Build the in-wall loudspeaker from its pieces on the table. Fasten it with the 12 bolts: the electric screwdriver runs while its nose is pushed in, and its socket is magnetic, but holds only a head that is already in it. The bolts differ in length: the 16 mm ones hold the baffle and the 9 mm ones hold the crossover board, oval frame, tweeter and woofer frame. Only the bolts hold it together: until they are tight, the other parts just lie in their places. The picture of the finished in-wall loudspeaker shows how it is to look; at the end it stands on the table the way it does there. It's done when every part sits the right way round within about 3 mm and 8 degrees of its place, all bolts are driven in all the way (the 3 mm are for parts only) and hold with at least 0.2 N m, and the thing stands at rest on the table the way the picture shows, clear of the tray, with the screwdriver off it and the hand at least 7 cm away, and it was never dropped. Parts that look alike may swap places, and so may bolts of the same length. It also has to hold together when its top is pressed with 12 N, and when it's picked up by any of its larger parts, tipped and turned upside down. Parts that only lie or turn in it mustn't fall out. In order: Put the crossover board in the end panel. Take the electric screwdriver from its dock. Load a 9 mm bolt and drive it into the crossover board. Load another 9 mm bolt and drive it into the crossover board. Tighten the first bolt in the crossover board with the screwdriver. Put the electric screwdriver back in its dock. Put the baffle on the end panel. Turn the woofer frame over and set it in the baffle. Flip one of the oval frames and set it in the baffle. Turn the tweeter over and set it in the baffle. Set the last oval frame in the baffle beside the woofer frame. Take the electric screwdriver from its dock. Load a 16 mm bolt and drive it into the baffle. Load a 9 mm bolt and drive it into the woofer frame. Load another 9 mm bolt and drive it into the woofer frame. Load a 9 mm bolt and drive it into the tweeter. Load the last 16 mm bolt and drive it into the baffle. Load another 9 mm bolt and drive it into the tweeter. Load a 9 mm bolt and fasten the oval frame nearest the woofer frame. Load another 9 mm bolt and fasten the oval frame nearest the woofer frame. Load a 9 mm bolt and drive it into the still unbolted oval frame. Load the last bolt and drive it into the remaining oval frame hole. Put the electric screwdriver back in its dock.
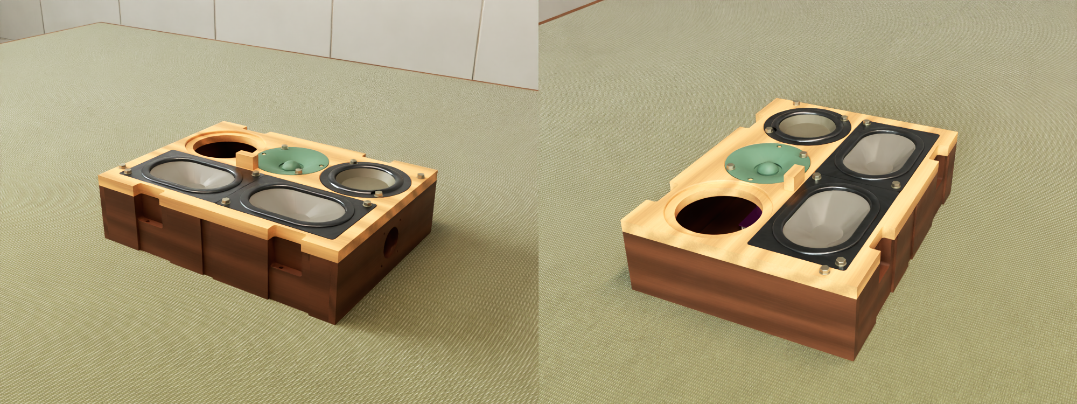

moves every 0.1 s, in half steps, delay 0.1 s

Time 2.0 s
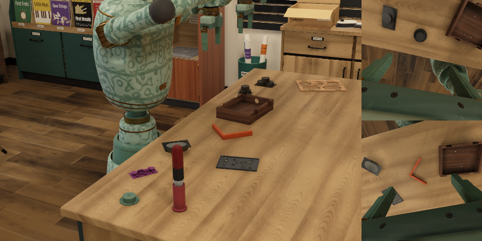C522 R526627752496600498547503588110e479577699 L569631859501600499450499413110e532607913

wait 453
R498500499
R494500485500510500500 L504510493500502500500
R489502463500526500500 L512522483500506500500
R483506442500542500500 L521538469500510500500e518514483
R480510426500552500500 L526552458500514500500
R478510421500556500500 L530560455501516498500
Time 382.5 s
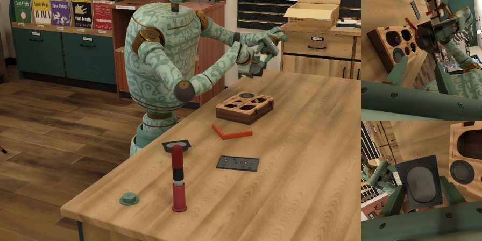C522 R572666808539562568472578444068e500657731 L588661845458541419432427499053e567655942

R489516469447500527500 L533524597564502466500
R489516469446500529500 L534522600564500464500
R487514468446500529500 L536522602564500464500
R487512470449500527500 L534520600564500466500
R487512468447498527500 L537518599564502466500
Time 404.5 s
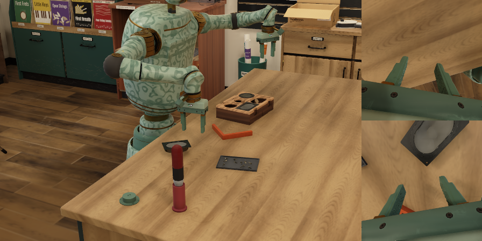C522 R504698704503600497407504537068e430628702 L598671879500600498410499457053e563636938

B500456500
B500451500
B500447500
B500443500
B499440500
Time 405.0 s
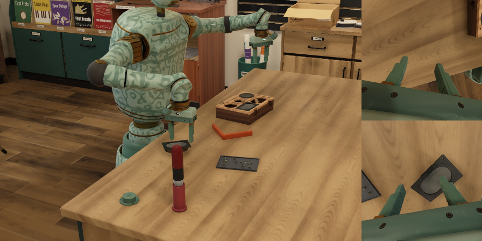C522 R491698680503600497407504537068e418628678 L586671855500600498410499457053e550636915

B499437501
B500436500
B500437500
B500437500
B500437500
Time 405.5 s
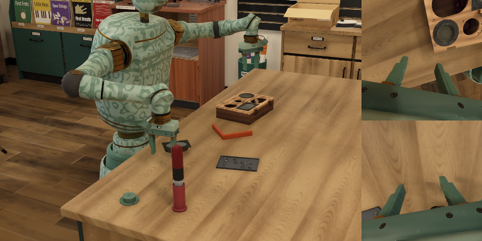C522 R477698653503600497407504537068e405628654 L571671828500600498410499457053e537636891

B500440500
B500443500
B500447500
B500451500
B500455500
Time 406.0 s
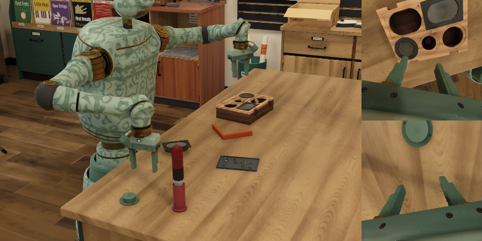C522 R462698625503600497407504537068e390628626 L556671801500600498410499457053e522636863

B500461500
B500467500
B500474500
B500480500
B500488500
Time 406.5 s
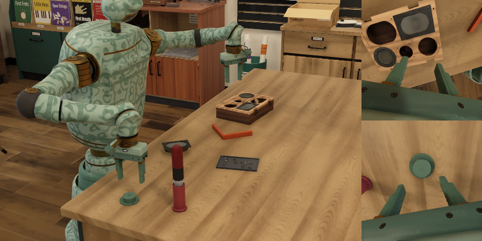C522 R454699609503600497407504537068e381628609 L548671785500600499410500457053e513636845

hold
hold
hold
hold
hold
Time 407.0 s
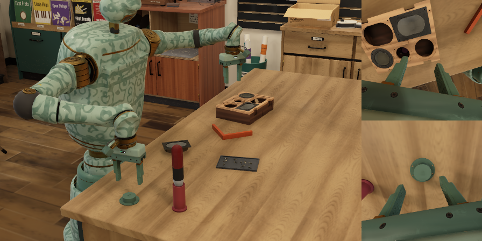C522 R453698608503600497407504537068e379628606 L547671783500600498410499457053e511636843

hold
hold
hold
hold
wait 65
R500500500500500500495
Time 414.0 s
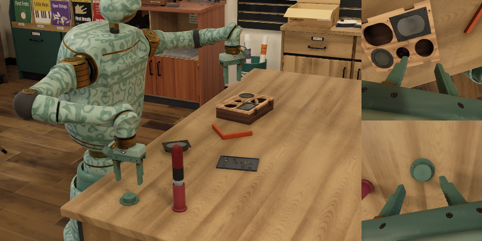C522 R453698608503600497407504537068e379628606 L547671783500600498410499457053e511636843

R498516499
R494538498500500500494
R494548498
R496544499497500501500
R496528499
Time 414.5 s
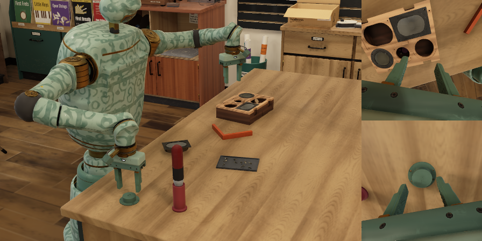C522 R452708607502600497407503537057e381630606 L547671783500600498410499457053e511636843

R496512499
hold
hold
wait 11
R500506500
R500516500
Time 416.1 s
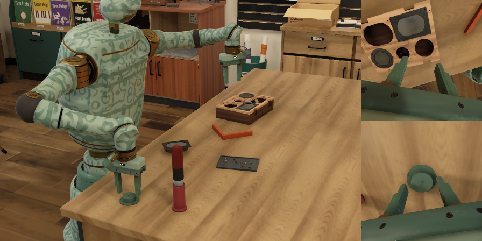C522 R452709607502600496407503537057e381631606 L547671783500600498410499457053e511636843

R499518502
R499514502
R500508500
R500506500
hold
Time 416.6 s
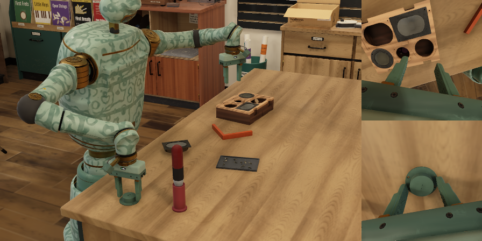C522 R452713607502600496407503537057e382632606 L547671783500600498410499457053e511636843

hold
R498498499501500498474
hold
hold
R499500502
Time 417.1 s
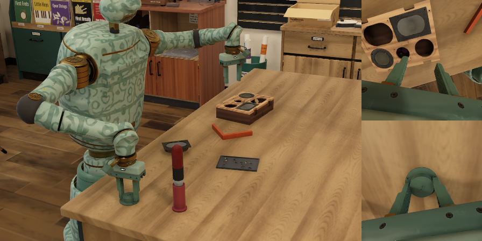C522 R452713607503600496407504537043e382632606 L547671783500600498410499457053e511636843

hold
hold
hold
hold
hold
R500500500
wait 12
R500496500
R500478500
R499456502
R499440502
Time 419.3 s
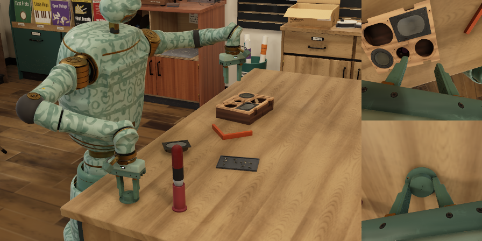C522 R452709607503600496407504537043e380631606 L547671783500600498410499457053e511636843

R503434505502502501500 L497498497497502501506
R516434522511506497500 L490496478488508504500
R531442546521514492500 L482494454474516508512
R547454568533520490500 L472492425460524514500
R559462583542526487500 L464488406450532517511
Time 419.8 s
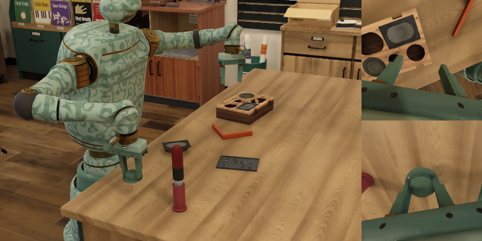C522 R457694614507600507410503544043e379628606 L544670776495599485407490466071e511637842

R563466588545528485500 L459486396444534517500
R565464591546528483500e520494496 L455484393440534516500
R563464590547528486500 L457480395437532513500e502560475
R565462591550526489500 L457478393432530509500
R565462589551524492500 L459478394433526505500
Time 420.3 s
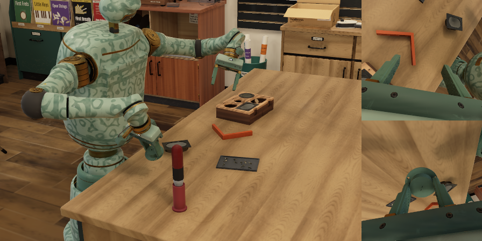C522 R476682640526585545425488565043e388628605 L533666747469573439406470512082e513652835

R563458588552522494500 L461476396433524505500
R563458588552522494500 L459476396430520502500
R564458587552522494500e540514499 L458476398429514500500e468614424
R563460584552518496500 L461476403429510498500
R563460584553516499500e549542504 L464476410434508497500
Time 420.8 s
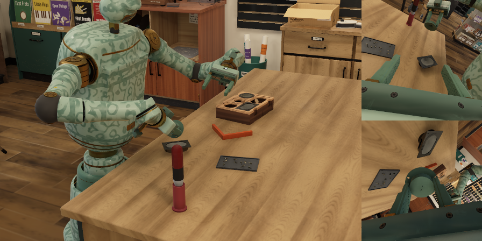C522 R491672660539559571436462567043e396631604 L524661723456530415410484541082e510672822

R562458586556512502500e552566509 L473480430446506497500
R561458583556510502500e553582518 L480484453461504498500
R557458582554510501500e552592528 L487492477479502499500
R555460577552510502500e549596537 L491496489
R544468559542508501500e538584538 L490498484
